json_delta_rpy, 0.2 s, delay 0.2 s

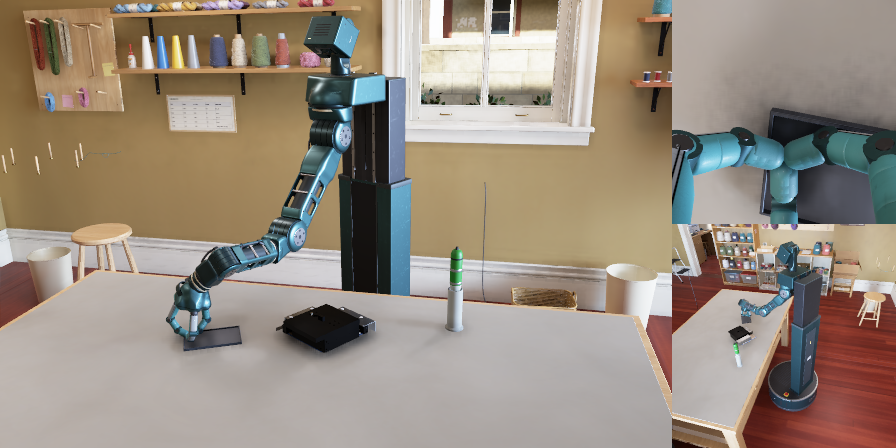R 644 14 763, 15 -11 -98, -54 82 -18, 2, tips 0 -9 135, 8 5 135, -8 5 135. Base. Camera 1427 1352 1548, -68 -67 -30, -70 71 -3

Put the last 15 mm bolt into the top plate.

{"arm": {"position": {"x": -3.0, "y": 5.7, "z": 0.2}, "grip": 0.00}}
